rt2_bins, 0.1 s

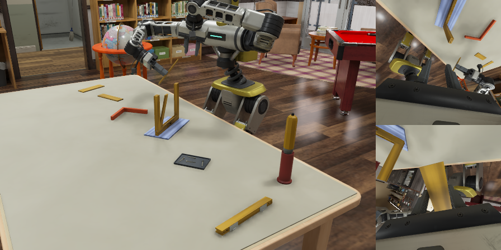R 286 -179 171, -45 69 -57, -52 -72 -46, 47. L 351 82 327, -23 -35 -91, 52 -83 19, 35. Base. Camera 1366 1156 613, -63 -68 -39, -73 68 0

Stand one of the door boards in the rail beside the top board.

0 131 145 132 126 148 117 168 128 128 128 128 128 128 175 128 128 128
